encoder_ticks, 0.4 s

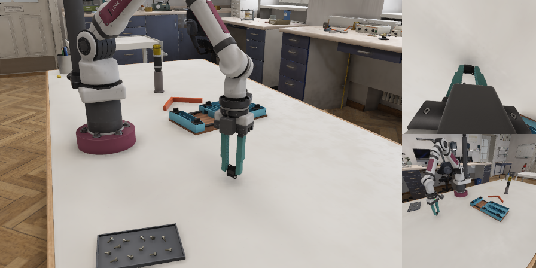R joints 54 44 99 -13 43 79, 243 -346 795, -1 -1 -100, -59 81 0, 26. Camera -106 -1009 1186, 35 86 -38, 93 -38 0
2668,2549,3176,1904,2532,2952,26

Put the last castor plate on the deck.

2492,2625,3113,1450,2715,3384,23
